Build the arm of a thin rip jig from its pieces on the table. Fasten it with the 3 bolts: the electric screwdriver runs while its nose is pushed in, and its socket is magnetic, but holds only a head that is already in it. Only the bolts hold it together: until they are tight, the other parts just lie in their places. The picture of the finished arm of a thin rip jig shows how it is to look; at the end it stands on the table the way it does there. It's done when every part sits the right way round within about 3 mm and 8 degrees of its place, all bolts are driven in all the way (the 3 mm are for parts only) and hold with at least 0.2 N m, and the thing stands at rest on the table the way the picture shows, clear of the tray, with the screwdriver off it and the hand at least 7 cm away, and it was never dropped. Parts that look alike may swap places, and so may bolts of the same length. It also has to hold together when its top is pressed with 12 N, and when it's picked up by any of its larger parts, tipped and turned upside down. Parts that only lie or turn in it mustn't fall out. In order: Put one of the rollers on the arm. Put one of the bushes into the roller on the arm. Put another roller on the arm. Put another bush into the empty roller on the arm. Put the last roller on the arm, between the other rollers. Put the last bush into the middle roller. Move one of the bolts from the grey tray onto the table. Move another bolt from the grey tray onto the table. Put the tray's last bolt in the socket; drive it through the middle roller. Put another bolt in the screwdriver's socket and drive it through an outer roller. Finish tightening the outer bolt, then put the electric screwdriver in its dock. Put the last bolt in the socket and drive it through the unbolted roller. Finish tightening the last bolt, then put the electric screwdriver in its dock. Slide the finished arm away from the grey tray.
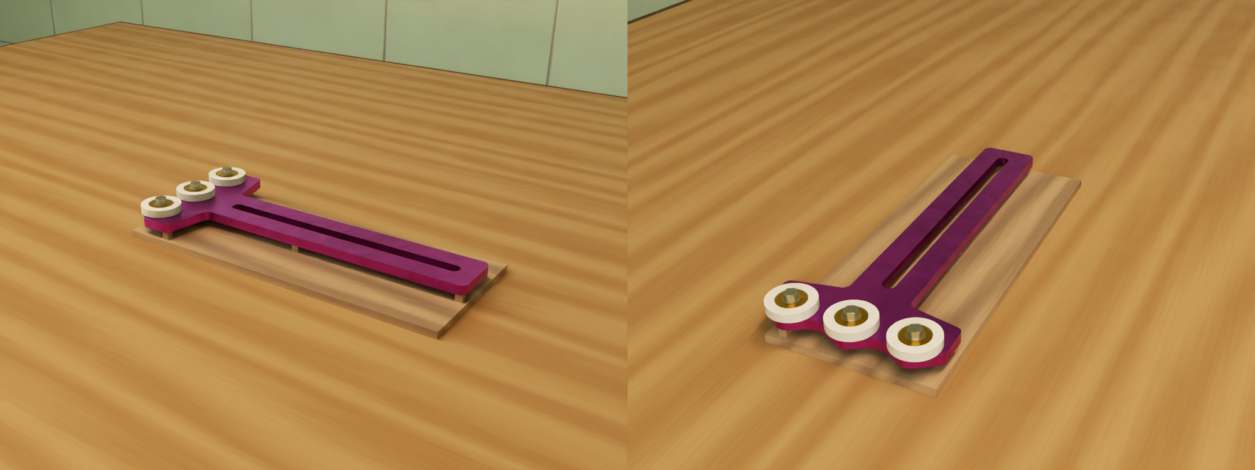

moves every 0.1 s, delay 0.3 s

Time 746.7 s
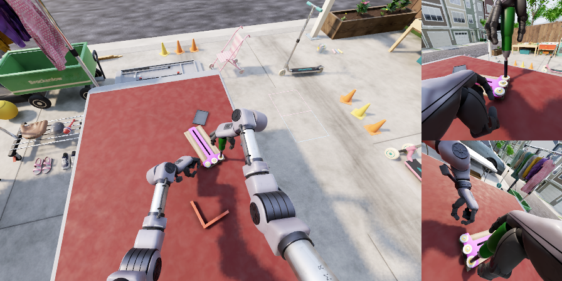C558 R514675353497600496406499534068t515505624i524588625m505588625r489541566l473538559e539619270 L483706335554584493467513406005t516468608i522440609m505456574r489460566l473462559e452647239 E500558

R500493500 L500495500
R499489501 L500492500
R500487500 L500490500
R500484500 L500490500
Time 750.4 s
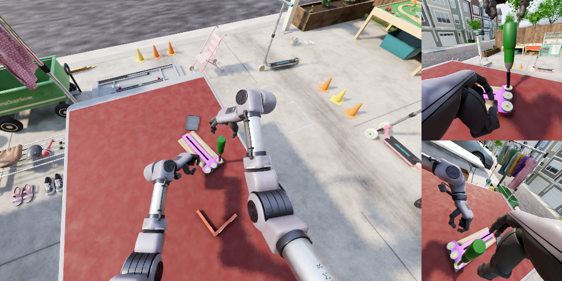C557 R516646354497600496407499536068t515505624i524588625m505588625r489540566l473538559e538613272 L485694336554584492465513407005t516468608i522440609m505456574r489460566l473462559e453644239 E500558

B507519481
hold
hold
hold
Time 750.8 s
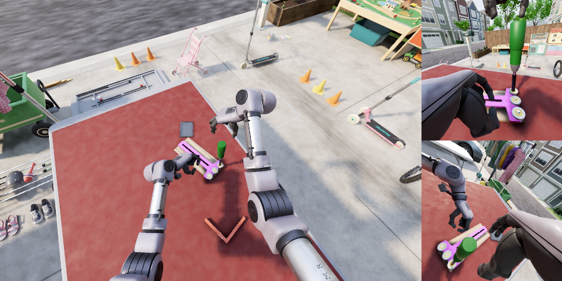C558 R513652353497600496406498535068t515505624i524588625m505588625r489540566l473538559e537620271 L483700335554584493467513407005t516468608i522440609m505456574r489460566l473462559e452650237 E500558

hold
hold
hold
hold
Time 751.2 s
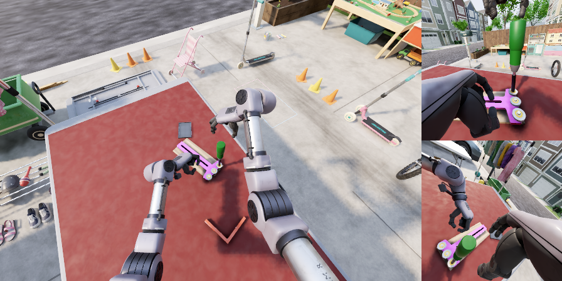C558 R515649354497600496406499533068t515505624i524588625m505588625r489540566l473538559e539615273 L485696335554584493468513406005t516468608i522440609m505456574r489460566l473462559e455646237 E500558

hold
hold
hold
hold
hold
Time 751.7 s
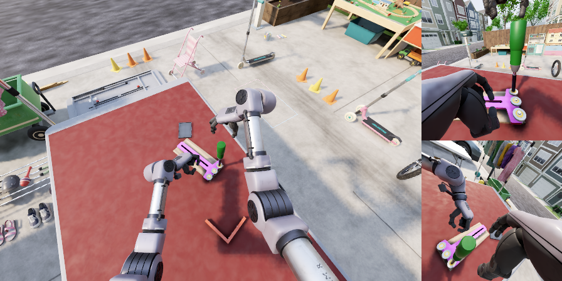C558 R515649354497600496406499533068t515505624i524588625m505588625r489540566l473538559e539616272 L484696335554584493468513406005t516468608i522440609m505456574r489460566l473462559e455646237 E500558

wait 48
R500500499500499500500 L499501502499499500500
R500500498500497500500 L499503505497497501500
R499500495500493500500 L498507510495494502500
R499499493500490500500 L497510516493492503500
R498500491500488500500 L496512520491490504500
R498500489500486500500 L496514521490489504500
R498500488500485500500 L497515518491491504500
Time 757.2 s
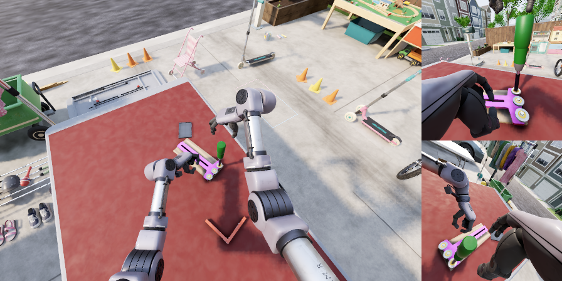C558 R515649353498600496404499528068t515505624i524588625m505588625r489540566l473538559e539615273 L484698337553584492473508404005t516468608i522440609m505456574r489460566l473462559e456645239 E500558

R497500488500485499500 L498515513494493504500
R497500489499486499500 L498513507497495503500
R498500490499488500500 L499511502499498501500
R499500493500492500500 L500508500
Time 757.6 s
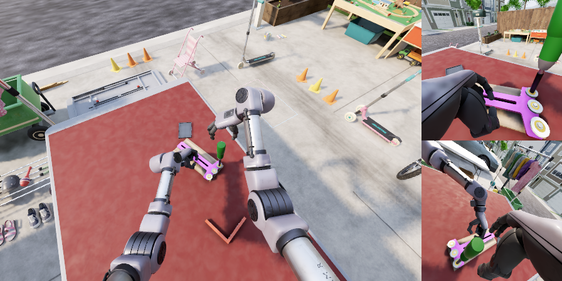C558 R514648348498600496400499508068t515505624i524588625m505588625r489540566l473538559e539615273 L482704346550585487487493401005t516468608i522440609m505456574r489460566l473462559e457639250 E500558

R499500496500494500500 L500505501
R499500498
L500501500
hold
